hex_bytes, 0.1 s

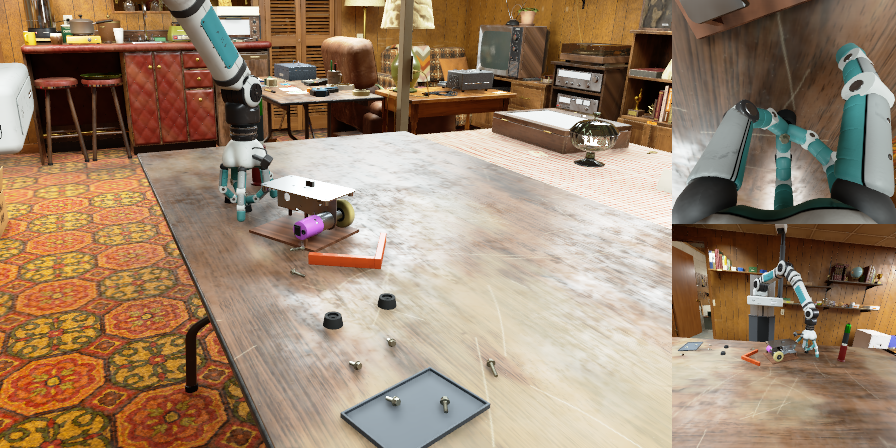R -203 419 1272, -1 100 -1, -96 -1 29, 0, tips 0 -6 132, 89 -29 145, 6 7 132, -6 7 132, -89 -29 145. Base. Camera 437, 0 35 94, 100 0 0

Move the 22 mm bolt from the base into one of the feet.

801807806800800800FF1800800800800800800800800800800800800800800800800800800
